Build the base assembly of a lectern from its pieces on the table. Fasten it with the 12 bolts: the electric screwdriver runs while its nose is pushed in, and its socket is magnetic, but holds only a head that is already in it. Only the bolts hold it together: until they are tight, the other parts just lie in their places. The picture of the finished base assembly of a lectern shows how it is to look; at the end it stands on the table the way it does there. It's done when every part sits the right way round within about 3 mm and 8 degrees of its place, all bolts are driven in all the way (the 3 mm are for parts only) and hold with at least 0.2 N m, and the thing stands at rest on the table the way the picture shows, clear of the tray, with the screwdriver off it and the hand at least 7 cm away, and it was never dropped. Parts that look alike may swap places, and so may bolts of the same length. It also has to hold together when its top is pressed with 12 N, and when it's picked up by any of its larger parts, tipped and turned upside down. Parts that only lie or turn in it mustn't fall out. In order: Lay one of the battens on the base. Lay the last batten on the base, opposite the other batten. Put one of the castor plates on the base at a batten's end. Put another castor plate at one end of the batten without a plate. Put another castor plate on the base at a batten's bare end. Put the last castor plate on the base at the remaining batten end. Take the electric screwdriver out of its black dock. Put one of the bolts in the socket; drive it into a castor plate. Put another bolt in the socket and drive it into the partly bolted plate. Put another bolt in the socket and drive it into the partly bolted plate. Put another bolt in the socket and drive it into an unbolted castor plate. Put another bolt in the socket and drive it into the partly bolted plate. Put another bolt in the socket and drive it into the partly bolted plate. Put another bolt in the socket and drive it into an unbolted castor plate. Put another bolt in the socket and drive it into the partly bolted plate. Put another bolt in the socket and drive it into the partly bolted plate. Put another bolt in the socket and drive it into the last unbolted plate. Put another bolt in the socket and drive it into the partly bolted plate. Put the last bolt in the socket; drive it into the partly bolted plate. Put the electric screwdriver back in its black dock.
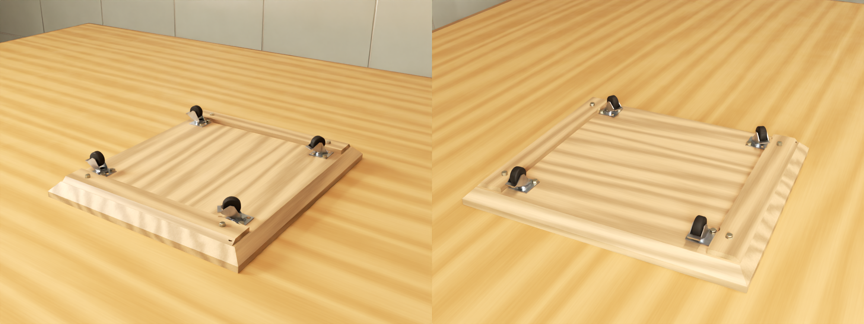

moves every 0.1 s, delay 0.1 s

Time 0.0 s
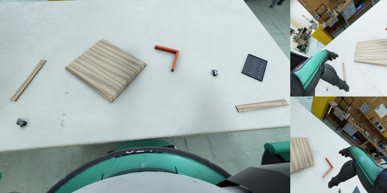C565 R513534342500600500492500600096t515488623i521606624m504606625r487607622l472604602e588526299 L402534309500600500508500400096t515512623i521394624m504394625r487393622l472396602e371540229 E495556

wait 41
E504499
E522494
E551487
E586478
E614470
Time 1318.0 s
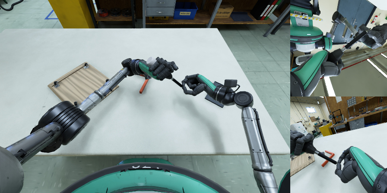C557 R538609331417555509506492600000t517541606i519553607m506545563r490543556l478542551e575599219 L525572334576438516480500598000t535436602i520461566m505463566r491466562l478468559e441585279 E500552

L497501507485486500500i500492491r499492494
L497502507485486500500m500492495
L497502507485487499500
L497503507486487499500
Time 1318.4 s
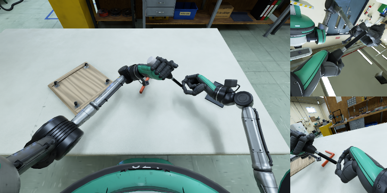C557 R538609331417555509506492600000t518541606i519553607m506545563r490543556l478542551e576599220 L524573338571444542461519590000t534436602i520461566m505463567r491466562l478468559e436592269 E500552

L497503506486486500500
L496503506485486500500l501492489
L496504506485486500500r498492493
L496504505486486499500
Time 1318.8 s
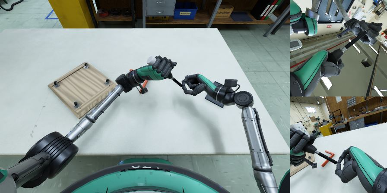C557 R538609331417555509506492600000t518541606i519553608m506545563r490543556l478542551e576599220 L522575342561455565445536576000t534436602i520461566m505463567r491466562l478468559e433597259 E500552

L496504504486486499500
Rt501504497i500497498 L495505504486486500500
Ri501497498m500500501r500499501 L495505503486486500500i501493490
Rt502505497i501496498l501500501 L495505503486486500500
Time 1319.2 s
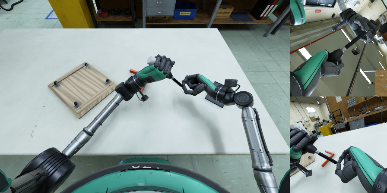C557 R538609331417555509506492600000t517541605i519554608m506545563r490543556l478542551e576599220 L520577345546470583432549555000t534436602i520461566m505463567r490467562l478468559e433601248 E500552

Rt502506497i501495497 L495505503486486500500
Rr500500499 L495505502486486500500r499491494
Rm500500499l500500499 L494505501487486500500l500492489
L496504500491491500500
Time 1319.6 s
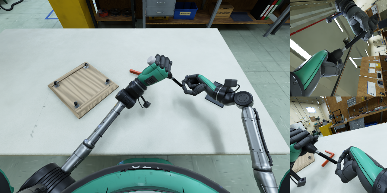C557 R538609331417555509506492600000t517541605i519554608m506545564r490543557l479542552e576599220 L517580346529488595424557530000t534436602i520461566m505463567r490467562l478468559e436603239 E500552

L498502500m500492494
hold
L499500500500499500500r500492494
hold
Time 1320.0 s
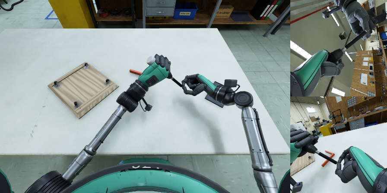C557 R538609331417555509506492600000t517541605i519554608m506545563r490543556l478542551e576599220 L516581347524493597422559523000t534436602i520461566m505463566r490467562l478468559e436603237 E500552

hold
hold
Rt502504498i501496498r499501500
Ll500492490
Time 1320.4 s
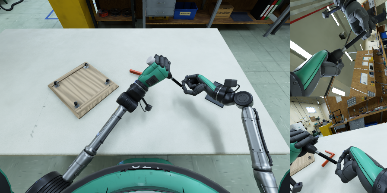C557 R538609331417555509506492600000t517541605i519554608m506545563r490543556l478542551e576599220 L516581347524493597422559523000t534436602i520461566m505463566r491467562l478468559e436603237 E500552

Rt502503499i501497499l500500501
Ri500497499m500500501r500500501 Li500492491
Rm500500502r500499502l501499502 Lr499492494
Rt501502499i500498499
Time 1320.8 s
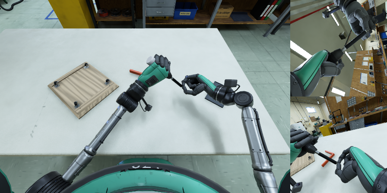C557 R538609331417555509506492600000t517541606i519553608m506545564r490543557l478542552e576599220 L516581347524493597422558523000t534436602i520461566m505463566r491467562l478468559e436603237 E500552

Rm500499502r500499502
Rm500499502l500500501
Rm500499502
Rm500500502r500500501l500499501 L500499500m500492495
L499498499
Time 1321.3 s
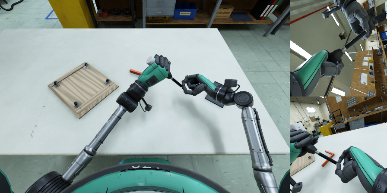C557 R538609331417555509506492600000t517541606i519554608m506544566r490542559l478541553e576599220 L516581347524493597422558523000t534436602i520461566m505463567r491467562l478468559e436603237 E500552

L498497499r498492494
Rm500500501r500500501l501500501 L497495500
L497493500504504500500
L498491499508508500500
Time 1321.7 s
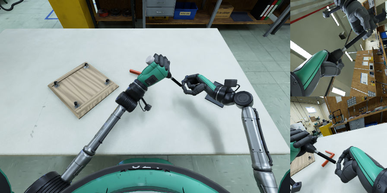C557 R538608331417555509506492600000t518541606i519553608m507544568r490542560l479540555e576599220 L515579346526490596423558527000t534436602i520461566m506463567r490467562l478468559e434603239 E500552

L499491499509509500500i501493490
L499491499509509500500
L499493499505506500500
Lr500491494
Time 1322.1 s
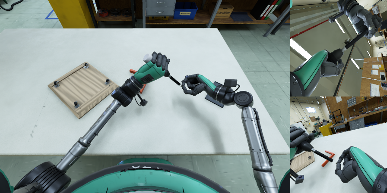C557 R538609331417555509506492600000t518541606i519553608m507544568r490542560l479540555e576599220 L515576346537479591427554542000t534436602i520461566m506463567r490467562l478468559e430601244 E500552

hold
L500499500500500500500
R500500500
hold
hold
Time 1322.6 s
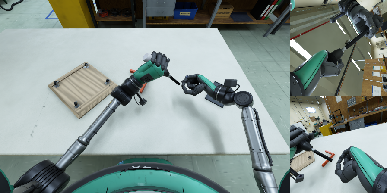C557 R538609331417555509506492600000t518541606i519553608m507544568r490542560l479540555e576599220 L515576346537478590427554543000t534436602i520461566m506463567r490467562l478468559e430601244 E500552

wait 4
Lr498492493
Lm499492494
hold
hold
Lm500492494
hold
Rt501505497i501495497r500500499
Rt501506497i501494497m500501498r500500498l500501498 Lr499491494
Rm500500497r500501497 Li500492491
Rm500500497l500501498
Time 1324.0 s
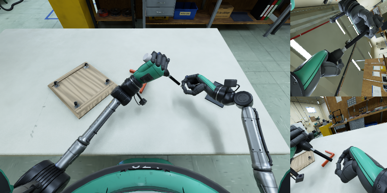C557 R538609331417555509506492600000t518541606i519553608m507544567r490542559l479541554e576599220 L515576346537478590427554543000t534436602i520461566m505463566r490467562l478468559e430601244 E500552

Rm500500497r500501498l500501498
Ri501495496m500501498r500501498 Lr500492494
hold
hold
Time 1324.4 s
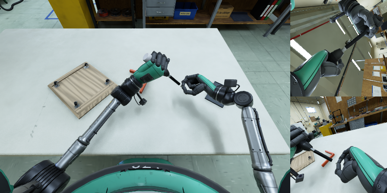C557 R538609331417555509506492600000t518541606i519553608m507545563r490543557l478542551e576599220 L515576346537478590427554543000t534436602i520461566m505463566r491467562l478468559e430601244 E500552

L500500500499499500500
L500504501495496500500
L500507501492492500500
L500509501490491500500m500492495
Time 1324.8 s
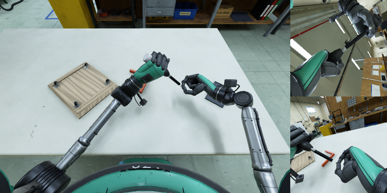C557 R538609331417555509506492600000t518541606i519553608m507545563r490543556l478542551e576599220 L515577346533482593425555537000t534436602i520461566m505463566r491467562l478468559e432602241 E500552

Rt501506496 L501509500490491500500
L502506500494494500500
L503503499r499492494
L503502500
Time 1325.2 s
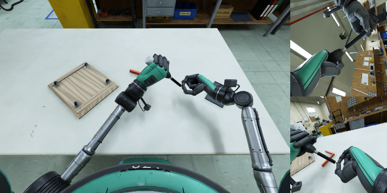C557 R538609331417555509506492600000t518541606i519553607m507545563r490543556l478542551e576599220 L515581347523492597422558523000t534436602i520461566m506463567r491466562l478468559e436603237 E500552

L503500500500501500500
L504498499505505500500
L505496498510510500500
L506495498512513500500i501493490r498492493
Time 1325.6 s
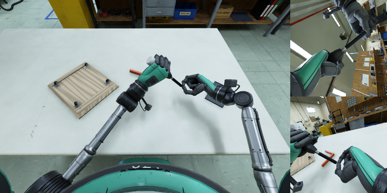C557 R538609331417555509506492600000t518541606i519553607m507545563r490543556l478542551e576599220 L516581346528487595424557530000t534436602i520461566m506463567r491467562l478468559e435602241 E500552

Ri501495497 L506495498513513500500m500492494
L506495497513513500500
L505494497513513500500
L505495496513513500500
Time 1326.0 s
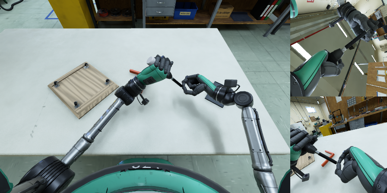C557 R538609331417555509506492600000t518541606i519553607m507545563r490543556l478542551e576599220 L519578345546469583432548555000t534436602i520461566m506463566r490467562l478468559e432600251 E500552

R500499500 L505495495513513500500
L505496495512513500500r499491494
L504495496512514500500
L504495495513514500500
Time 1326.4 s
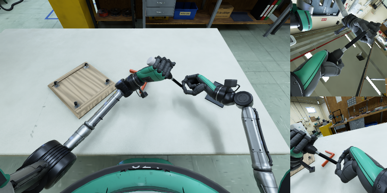C557 R538609331417555509506492600000t518541606i519553607m507545563r490543556l478542551e576599220 L522575342560454566445536575000t535436602i520461566m506463566r490467562l478468559e433596261 E500552

L504496494513513500500
L504496494512513500500r500491494
L503496494512513500500i500492490
L503496493513513501500
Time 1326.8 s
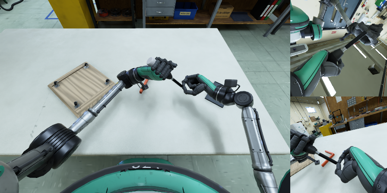C557 R538609331417555509506492600000t518541606i519553607m507545563r490543556l478542551e576599220 L524573339570443542462519590000t535436602i520461566m506463566r491466562l478468559e437590272 E500552

L503497492513513501500
L502497492512513500500
L501497493510512500500
L501498498501503501500m499492495
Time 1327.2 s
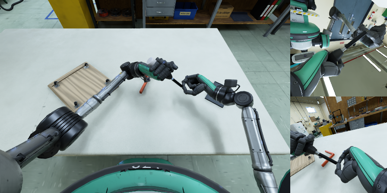C557 R538609331417555509506492600000t518541606i519553607m507545563r490543556l478542551e576599220 L524572334576437516480501598000t534436602i520461566m506463566r491466562l478468559e443583281 E500552

L499500504491493501500
L497501506487488500500r499492493
L497501507486487500500
L498501507485487501500r498492493
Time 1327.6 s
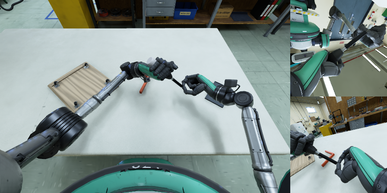C557 R538609331417555509506492600000t518541606i519553607m507545563r490543556l478542551e576599220 L524573337574439529470510595000t534436602i520461566m505463567r491467562l478468559e438589274 E500552

L497502507485486501500
L496503506485486500500
L496503506485486500500m500492494
L495503506485486500500
